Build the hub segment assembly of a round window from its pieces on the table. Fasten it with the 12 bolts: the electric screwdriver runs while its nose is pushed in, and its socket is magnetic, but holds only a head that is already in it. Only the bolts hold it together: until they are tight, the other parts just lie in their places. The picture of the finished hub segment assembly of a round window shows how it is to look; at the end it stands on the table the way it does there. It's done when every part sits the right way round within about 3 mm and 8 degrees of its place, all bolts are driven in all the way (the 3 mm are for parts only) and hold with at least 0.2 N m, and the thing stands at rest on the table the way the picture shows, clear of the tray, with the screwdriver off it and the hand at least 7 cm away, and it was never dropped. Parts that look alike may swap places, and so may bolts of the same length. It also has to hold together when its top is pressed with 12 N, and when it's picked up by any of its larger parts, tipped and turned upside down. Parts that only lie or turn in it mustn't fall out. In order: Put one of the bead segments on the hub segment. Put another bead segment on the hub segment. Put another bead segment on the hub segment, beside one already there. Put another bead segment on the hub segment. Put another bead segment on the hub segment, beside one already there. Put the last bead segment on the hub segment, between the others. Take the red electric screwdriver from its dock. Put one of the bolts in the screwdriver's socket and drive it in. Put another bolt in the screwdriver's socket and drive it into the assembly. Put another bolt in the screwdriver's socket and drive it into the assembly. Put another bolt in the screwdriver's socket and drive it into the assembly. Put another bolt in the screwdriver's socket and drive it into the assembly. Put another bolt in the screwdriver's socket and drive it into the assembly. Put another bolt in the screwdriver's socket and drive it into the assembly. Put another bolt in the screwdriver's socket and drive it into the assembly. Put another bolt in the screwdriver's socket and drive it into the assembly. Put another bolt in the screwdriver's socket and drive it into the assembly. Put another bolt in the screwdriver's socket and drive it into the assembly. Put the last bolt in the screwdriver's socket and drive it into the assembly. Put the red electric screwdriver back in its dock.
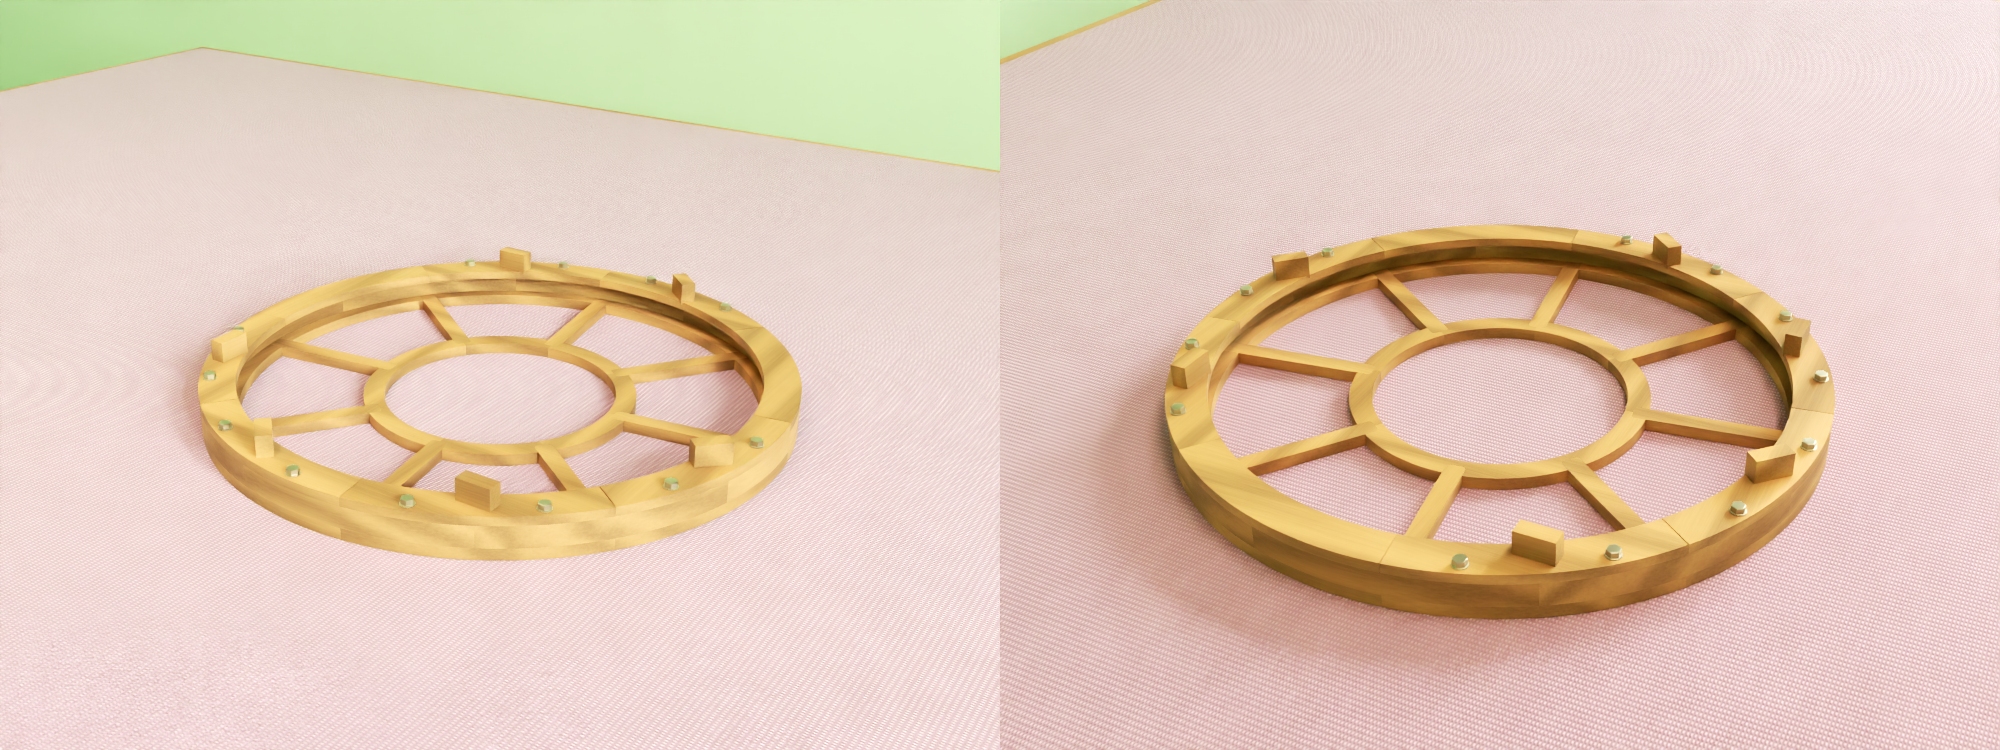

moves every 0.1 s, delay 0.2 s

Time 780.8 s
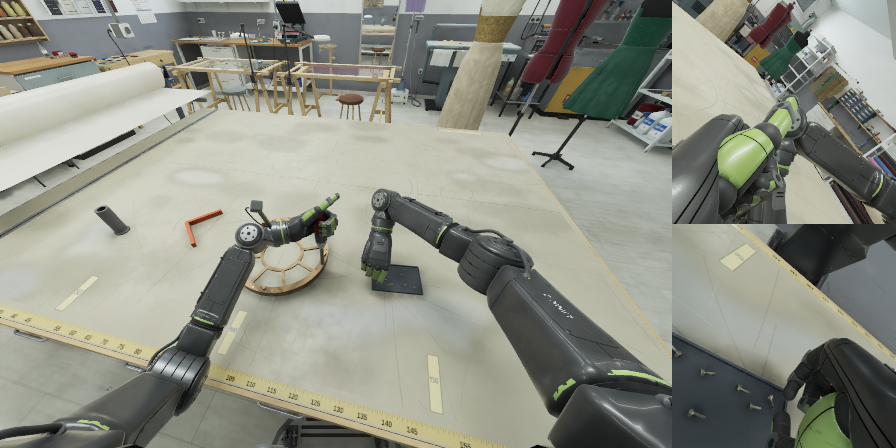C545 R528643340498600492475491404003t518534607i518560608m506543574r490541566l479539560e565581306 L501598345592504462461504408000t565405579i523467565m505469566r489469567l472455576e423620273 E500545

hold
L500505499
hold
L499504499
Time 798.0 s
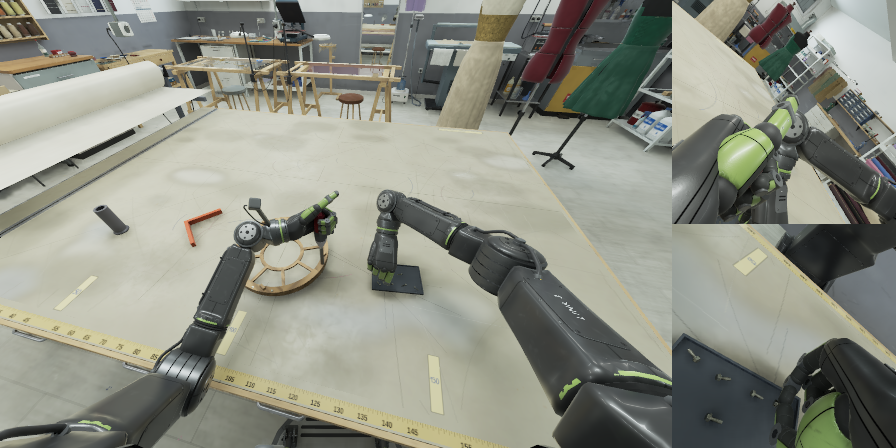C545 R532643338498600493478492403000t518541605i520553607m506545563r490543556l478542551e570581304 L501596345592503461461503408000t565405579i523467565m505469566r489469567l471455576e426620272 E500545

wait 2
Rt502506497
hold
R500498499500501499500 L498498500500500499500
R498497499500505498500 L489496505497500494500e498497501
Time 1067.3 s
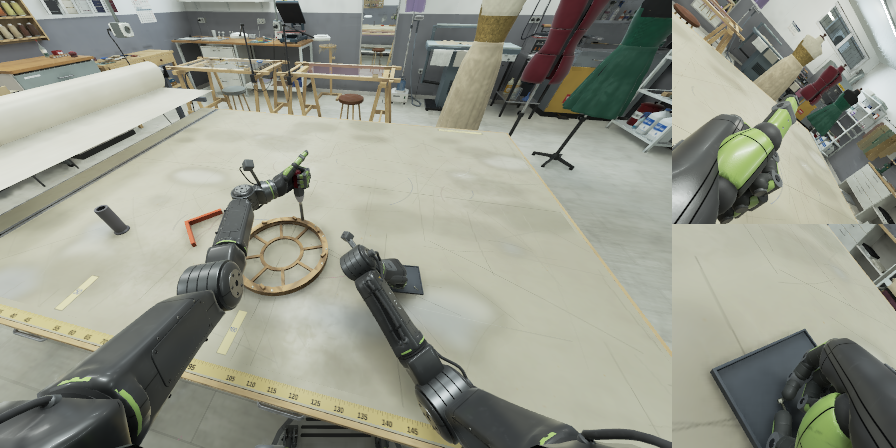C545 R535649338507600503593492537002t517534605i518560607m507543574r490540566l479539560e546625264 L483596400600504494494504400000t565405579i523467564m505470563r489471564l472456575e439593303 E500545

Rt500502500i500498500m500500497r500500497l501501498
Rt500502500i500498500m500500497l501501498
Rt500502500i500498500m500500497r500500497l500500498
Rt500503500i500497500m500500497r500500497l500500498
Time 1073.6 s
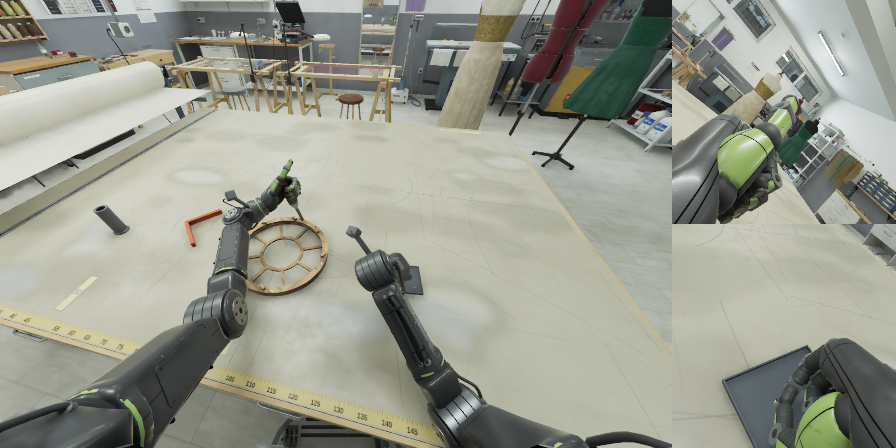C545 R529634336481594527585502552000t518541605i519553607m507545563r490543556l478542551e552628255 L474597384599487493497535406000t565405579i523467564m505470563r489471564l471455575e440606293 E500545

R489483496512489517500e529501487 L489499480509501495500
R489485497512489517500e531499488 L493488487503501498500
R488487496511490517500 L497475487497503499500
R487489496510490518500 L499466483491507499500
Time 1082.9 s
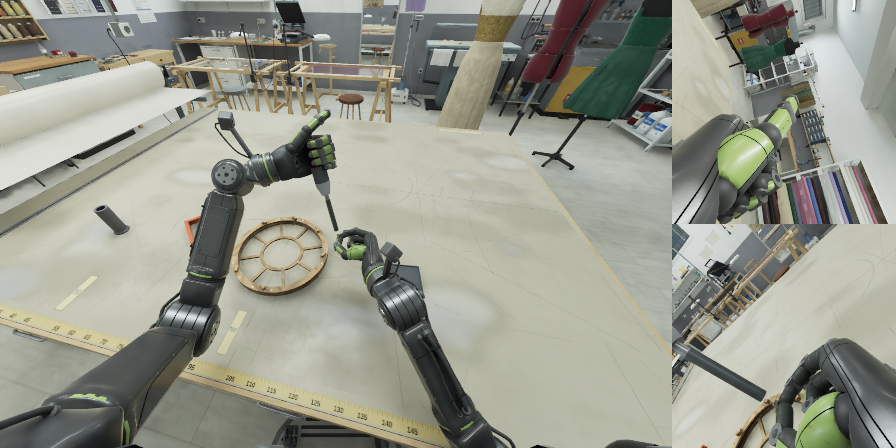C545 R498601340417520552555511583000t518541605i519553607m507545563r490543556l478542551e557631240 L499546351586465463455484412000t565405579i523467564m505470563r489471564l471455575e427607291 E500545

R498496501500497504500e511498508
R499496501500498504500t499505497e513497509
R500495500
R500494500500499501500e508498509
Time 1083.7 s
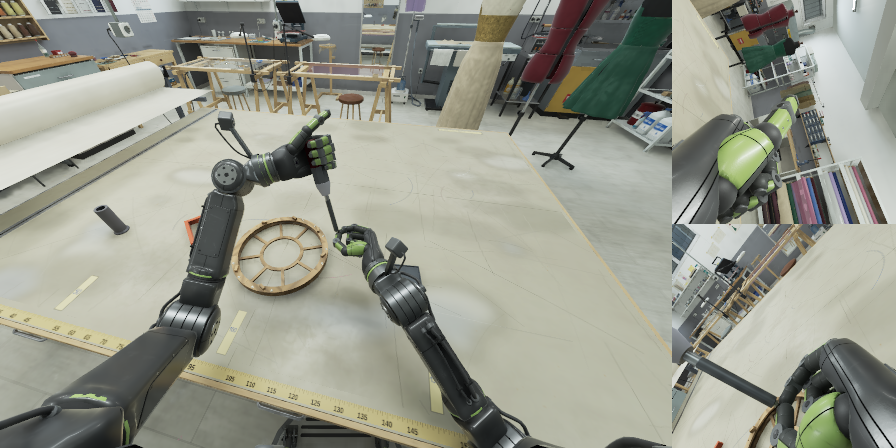C545 R497599341414515549551514585000t517541605i519553607m507545563r490543556l478542551e565629245 L499546351586465463455484412000t565405579i523467564m505470563r489471564l471455575e427607291 E500545

R501499500
R500499501
R499500500t501505497
R498500499
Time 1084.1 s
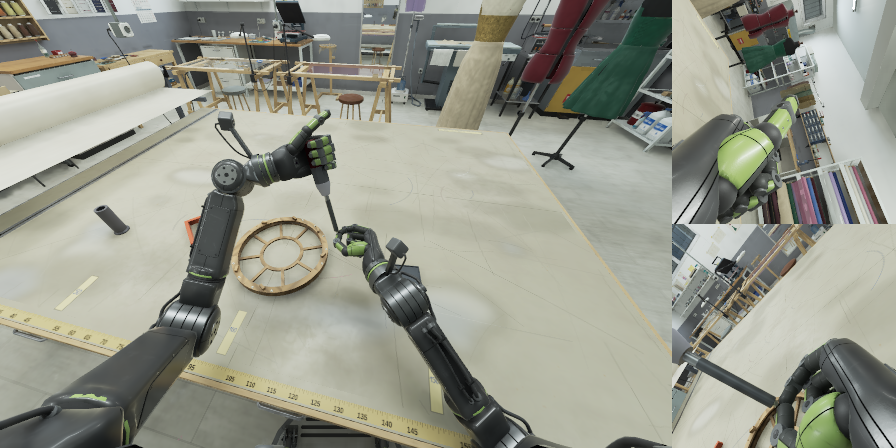C545 R497599341414515549551513585000t517541605i519553607m507545563r490543556l478542551e566629245 L499546351586466463455484412000t565405579i523467564m505470563r489471564l471455575e427607291 E500545

R499499498
R500498498
R500497499
R500497499
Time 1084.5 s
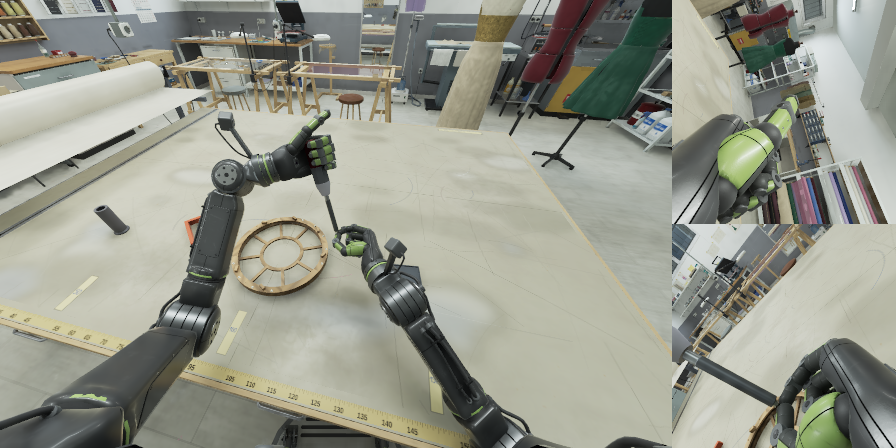C545 R497599341414515549551514585000t517541605i519553607m507545563r490543556l478542551e565629245 L499546351586465463455484412000t565405579i523467564m505470563r489471564l471455575e427607291 E500545

R500497499
hold
Rt501505498
hold
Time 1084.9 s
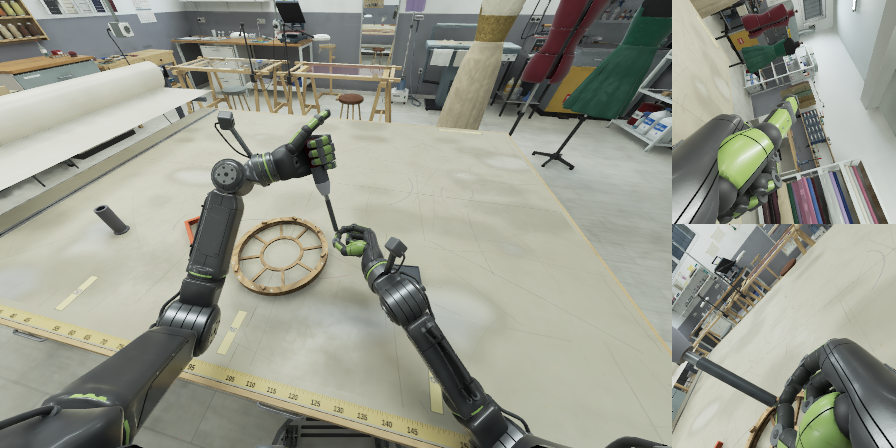C545 R497599341414515549551514585000t517541605i519553607m507545563r490543556l478542551e565629245 L499546351586466463455484412000t565405579i523467564m505470563r489471564l471455575e427607291 E500545

hold
hold
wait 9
Rt501504498i501495497
Rt500502499i500498499
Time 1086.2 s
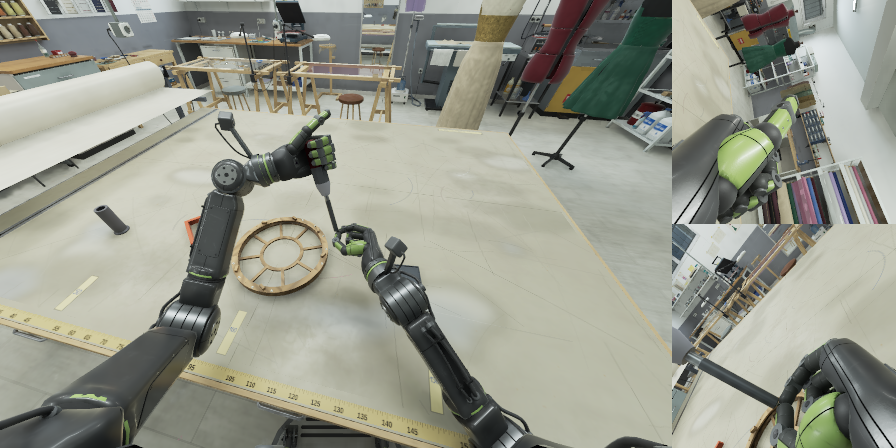C545 R497598341414515549551514585000t517541605i519553607m507545563r490543556l478542551e565629246 L499546351586466463455484412000t565405579i523467564m505470563r489471564l471455575e427607291 E500545

Rt500499500i500501500
Rt500497500i500503500
Rt500494501i499505500
Ri499506500m500499505r500500503l500499501
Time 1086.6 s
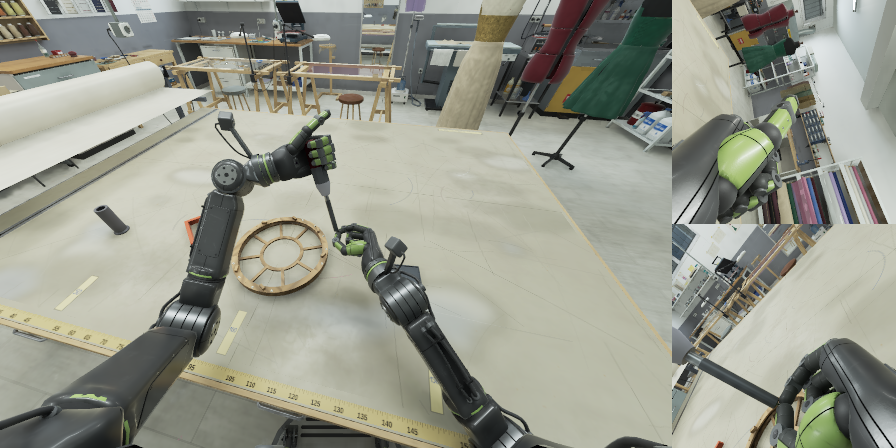C545 R497598341414515549551514585000t517541605i519554607m507545563r490543556l478542551e565629246 L499546351586466463455484412000t565405579i523467564m505470563r489471564l471455575e427607291 E500545

Rt500495500m500499506r500498506l501498505
Rt500497500m500500506r500499504l501499504
R501499499m499500506r500498505l501498504
R506501496i500500501m499500505r500498504l501499504
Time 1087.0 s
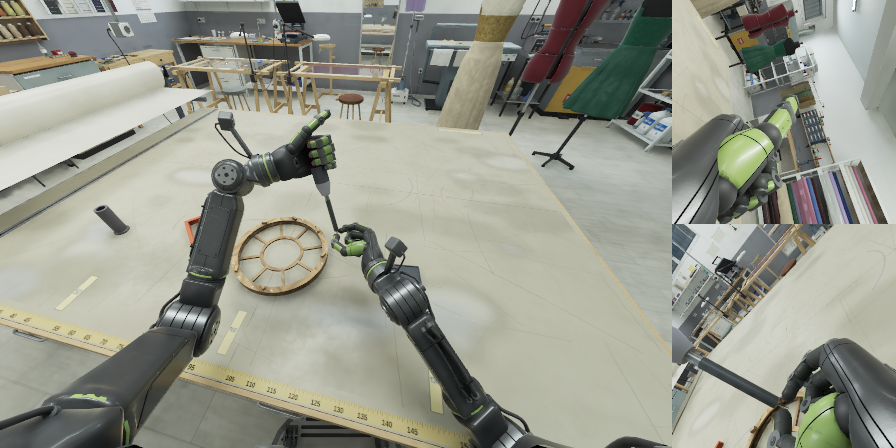C545 R497598341414515549551513585002t517535606i518560607m507544568r490542560l478540554e565629246 L499546351586466463455484412000t565405579i523467564m505470563r489471564l471455575e427607291 E500545

R512502491m500499504l500499504
R516503489m500500502r500500502
R516502489r500500501e519496488
R511501492
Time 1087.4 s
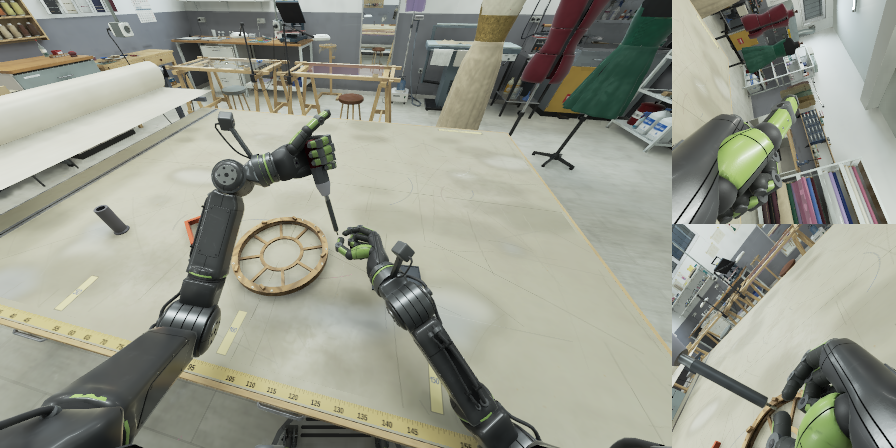C545 R500599339414515549551514585004t517533606i518561608m506543573r490540565l479539559e568629243 L499546351586465463455484412000t565405579i523467564m505470563r489471564l471455575e428607290 E500545

Rr500500501
hold
hold
hold
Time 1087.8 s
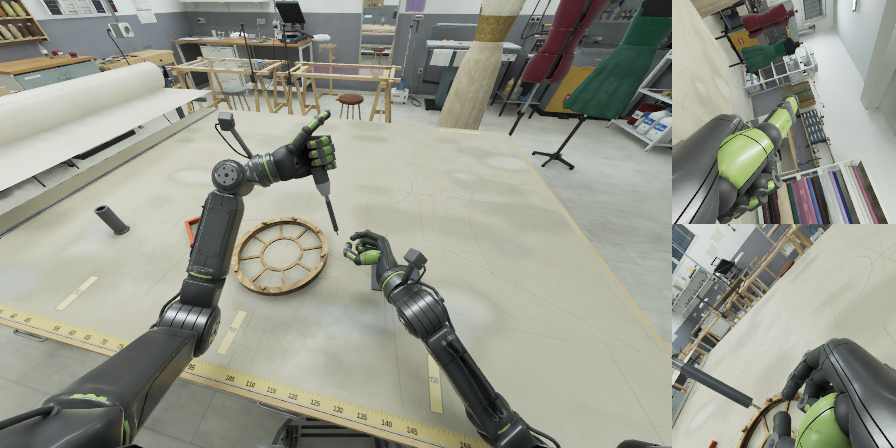C545 R504600336414515549551514585004t517533606i518561608m506543574r490540566l478539559e573628239 L499546352586466463455484412000t565405579i523467564m505470563r489471564l471455575e427607291 E500545

hold
hold
hold
hold
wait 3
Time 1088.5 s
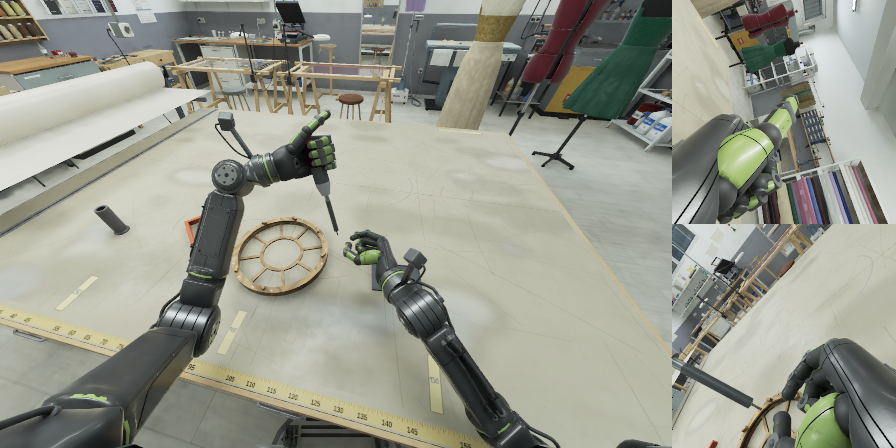C545 R504600337414515549551514585004t517533606i518561608m506543574r490540566l478539559e573628239 L499546351586465463455484412000t565405579i523467564m505470563r489471564l471455575e427607291 E500545

hold
hold
hold
hold
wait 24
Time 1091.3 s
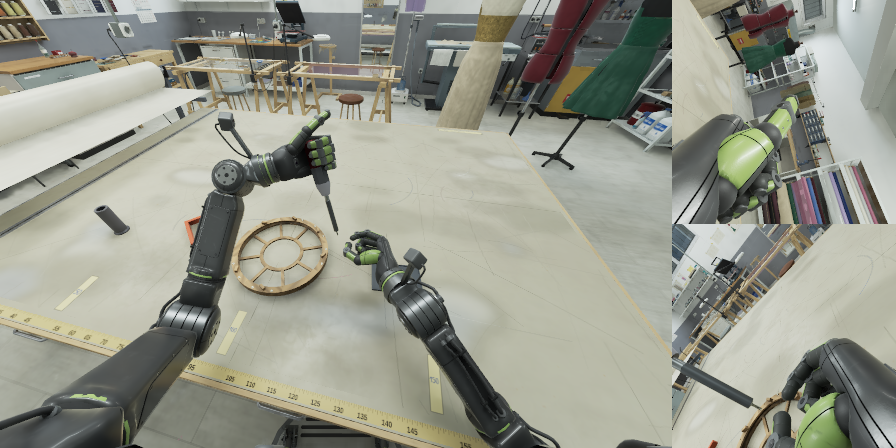C545 R504600337414515549551514585004t517533606i518561608m506543574r490540566l478539559e573628239 L499546351586466463455484412000t565405579i523467564m505470563r489471564l471455575e427607291 E500545

hold
hold
hold
hold
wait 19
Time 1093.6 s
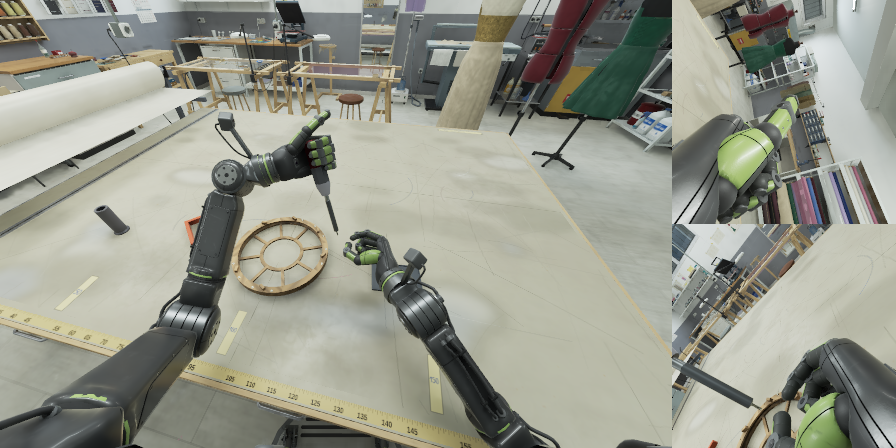C545 R504600337414515549551513585004t517533606i518561608m506543574r490540566l478539559e573628239 L499546351586465463455484412000t565405579i523467564m505470563r489471564l471455575e427607291 E500545

hold
hold
hold
hold
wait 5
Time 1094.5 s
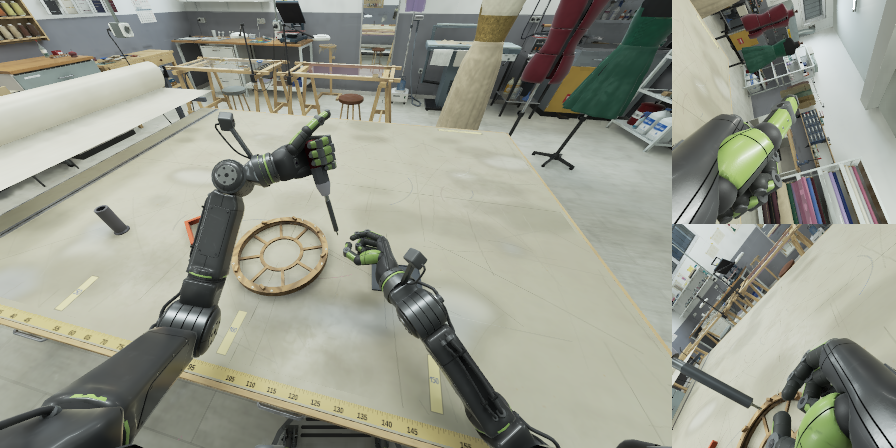C545 R504600337414515549551514585004t517533606i518561608m506543574r490540566l478539559e573628239 L499546351586465463455484412000t565405579i523467564m505470563r489471564l471455575e427607291 E500545

hold
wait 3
R503501500499499497500t500501500i500498499 L498500503501499501500
R508505500497495492500t501504499i501496498m500500499r500500498l501500499 L493503511502497502500
R516509500495491486500t501506498i501494497m500500497r500500497l501501497 L486507521504494504500
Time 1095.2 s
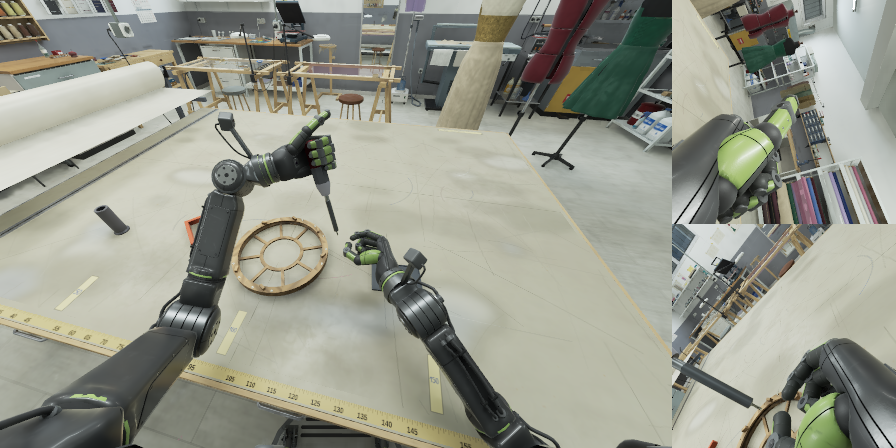C545 R504600337414515549551513585004t517533606i518561608m506543574r490540566l478539559e573628239 L499546352586466463456484412000t565405579i523467564m505470563r489471564l471455575e427607291 E500545

R524513501494487480500t501506497i501494497m500500497r500500497 L480512530506491506500
R528515501493484476500t499498501i499502501m500500502r500500502l500500502 L476514536507489507500
R529517500493484474500t499496502m500500502r500500502l500500502 L476515537507489507500
R529518500495484473500m500500502 L476515537507488507500
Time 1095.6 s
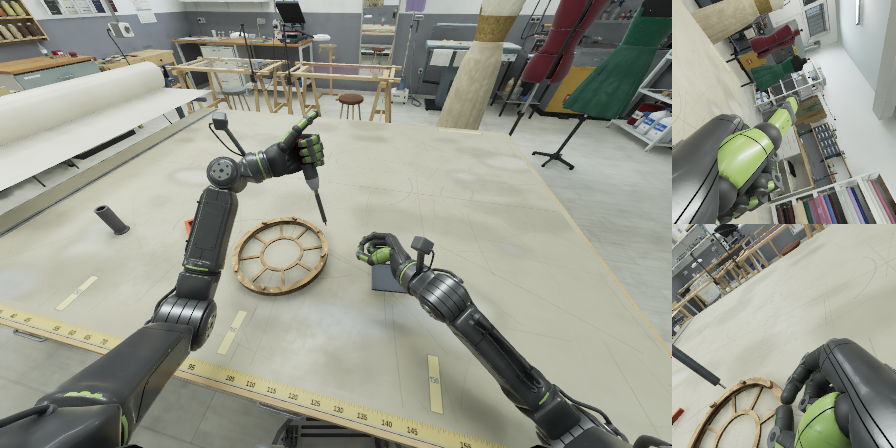C545 R512606337414540533540509591000t518539604i519555605m506543571r490540563l479540557e590619248 L492552363592474470466488407000t565405579i523467564m505470563r489471564l471455575e426605292 E500545

R528517500496483473500m500500501r500500501l500500501 L476515537506488508500
R527517500498483473500 L478515535505489508500
R526518499499483473500 L479517532505489508500
R524518498500485475500 L482519527504490507500
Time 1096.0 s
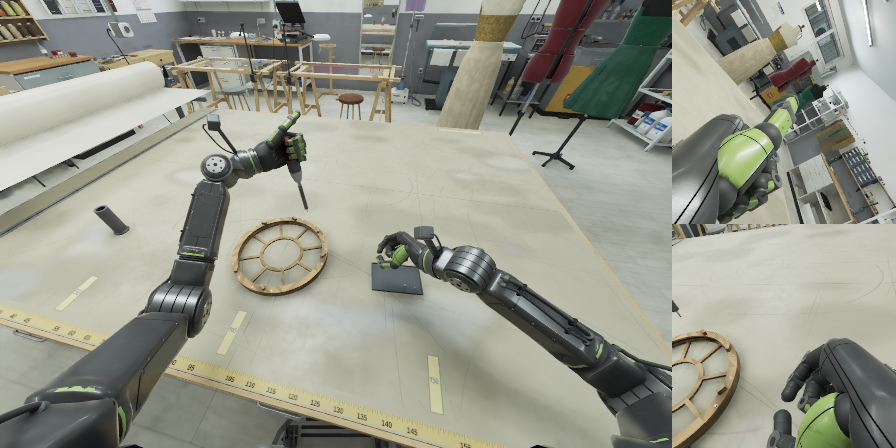C545 R525616336433573509519505598001t517535606i518559607m506543574r490540566l479539559e608600258 L482560381598486484483495402000t565405579i523467564m505470563r489471564l471455575e424600296 E500545

R521519498502487479500 L486518521503492505500
R519521498503489482500 L488518517502494505500
R518521498503490484500 L489519515502495505500
R517522499503491484500 L490520515502495504500
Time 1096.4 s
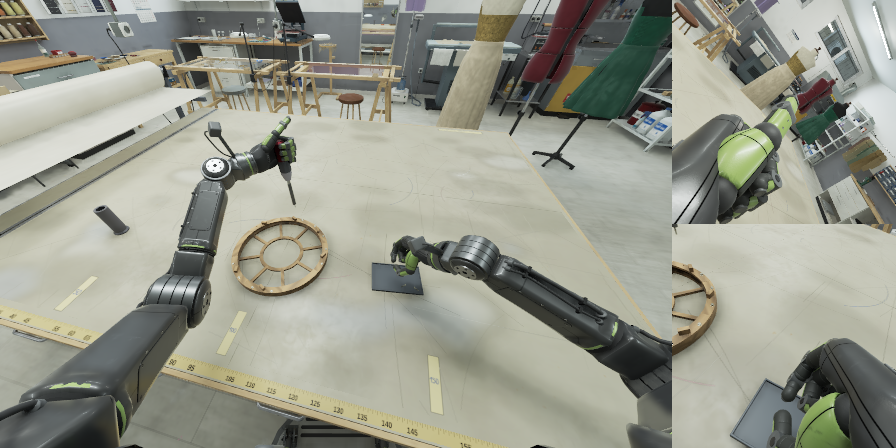C545 R538627335465594498496501600001t517535606i518559607m506543574r490540566l479539560e614590261 L474570394600496497497500400000t565405579i523467564m505470563r489471564l471455575e424596299 E500545

R516522499504491485500 L491521514502495504500
R516523498504491485500 L492522512502495504500
R517523498505490485500 L492523510501495504500
R513518498504492488500 L494522507501496503500
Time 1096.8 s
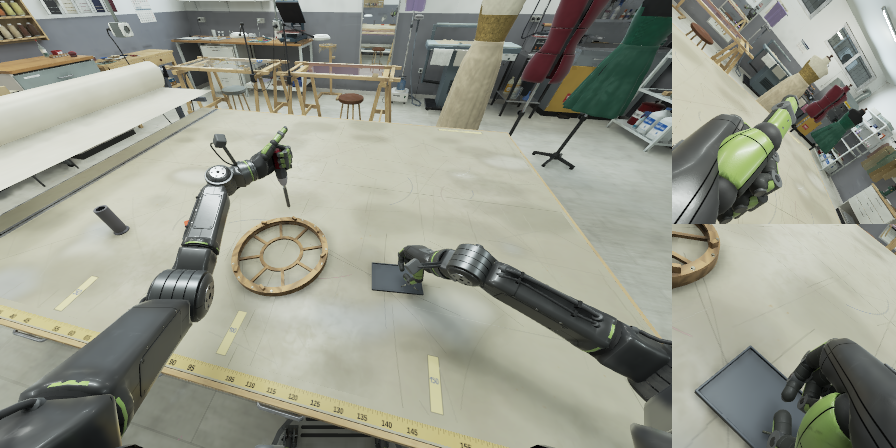C545 R545636335485599499483498599001t517535606i518559607m506543574r490540566l479539560e614590261 L471579401600501503503503400000t565405579i523467564m505470563r489471564l471455575e426595300 E500545

R506508498502496494500 L497522503
R501501499 L499518499
L499507498
hold
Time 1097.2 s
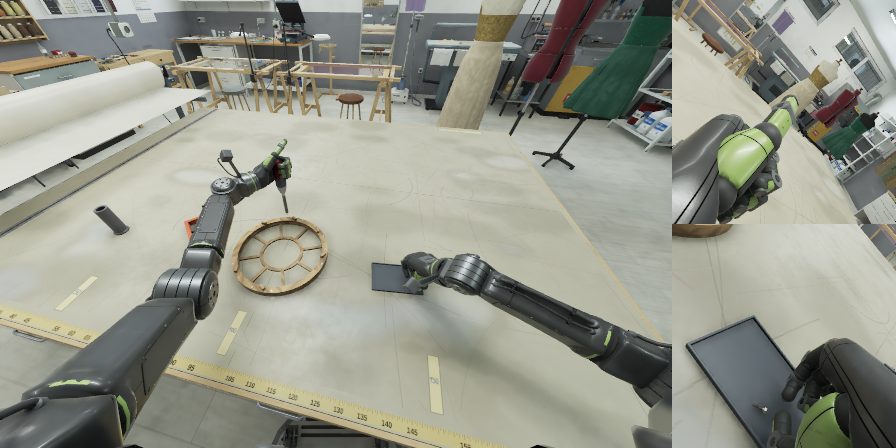C545 R550642335499600503474497596001t517535606i518559607m506543574r490540566l479539560e615590259 L469590404600503508507504400000t565405579i523467564m505470563r489471564l471455575e428594300 E500545

L500498499
hold
hold
hold
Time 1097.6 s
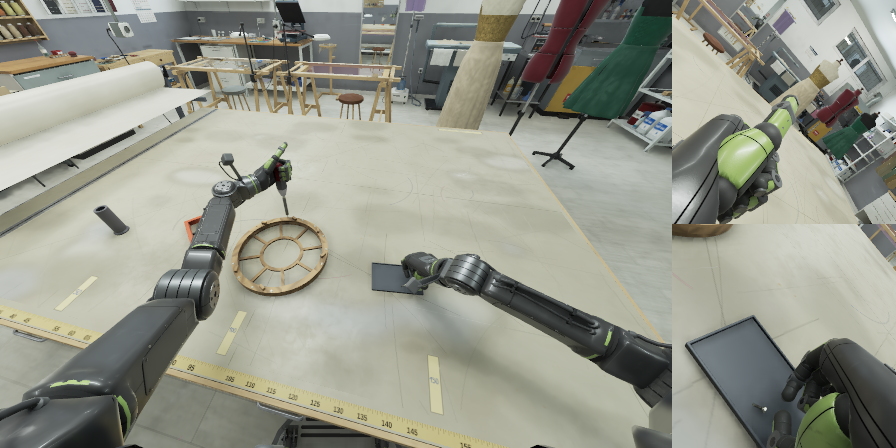C545 R550643335499600503474497596001t517535606i518559607m506543574r490540566l479539560e615590259 L469591404600503508508504400000t565405579i523467564m505470563r489471564l471455575e428595300 E500545

hold
hold
hold
hold
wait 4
